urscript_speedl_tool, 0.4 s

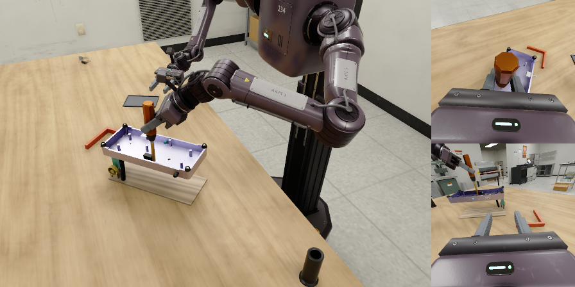R -220 623 1179, -35 11 -93, -94 1 35, 50. L -191 535 797, -77 63 10, 12 0 99, 29. Base. Camera 782, 0 60 80, 100 0 0

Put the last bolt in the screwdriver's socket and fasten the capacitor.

speedl(in_tool([0.000, 0.001, 0.001, 0.00, 0.00, 0.00]), a=5) # right
rq_move(140) # right
speedl(in_tool([0.026, 0.000, -0.020, 0.00, 0.00, 0.00]), a=5) # left
rq_move(209) # left
set_base([0.000, 0.000, 0.000])
